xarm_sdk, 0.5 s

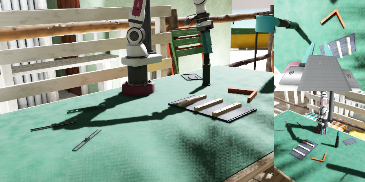R 270 220 207, 16 9 -98, 91 -40 11, 34. Camera 1165 -851 396, -78 56 -26, 60 80 -5
arm.set_servo_cartesian([270.4, 219.9, 207.1, 173.7, -8.1, 67.3])
arm.set_gripper_position(360)

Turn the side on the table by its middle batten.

arm.set_servo_cartesian([346.8, 146.0, 146.9, 175.2, -1.2, 77.4])
arm.set_gripper_position(354)
